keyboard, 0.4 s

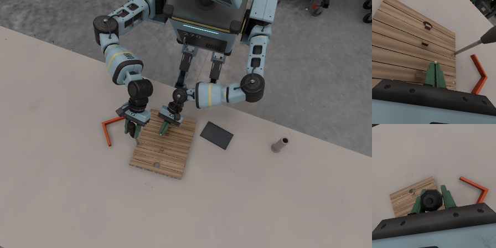R -189 869 369, -25 83 -49, -90 0 45, 35. L -73 999 430, -44 67 -60, -90 -31 31, 2. Base. Camera 1811, 4 90 43, 100 -5 0

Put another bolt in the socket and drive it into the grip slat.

R> f1 x35 L> a46 f5 w4 k14 e11 l10 x2
